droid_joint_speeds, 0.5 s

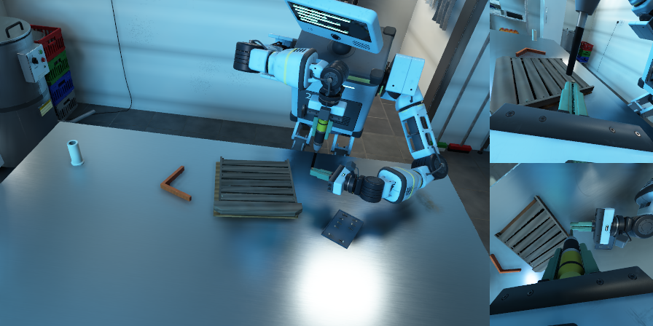R joints 139 8 -88 88 109 -95 81, 461 27 283, 0 0 -100, 0 100 0, 32. L joints 66 36 -49 97 126 -61 103, 452 38 114, -20 -97 -15, -98 20 0, 2. Torso joints 371. Base. Camera 1493 109 937, -74 -24 -63, -36 93 7

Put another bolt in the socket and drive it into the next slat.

[-0.03, 0.01, -0.01, 0.10, -0.02, 0.04, 0.08, 0.87, 0.00, 0.00, 0.00, 0.00, 0.00, 0.00, 0.00, 0.97, 0.000, 0.000, 0.000, 0.000]
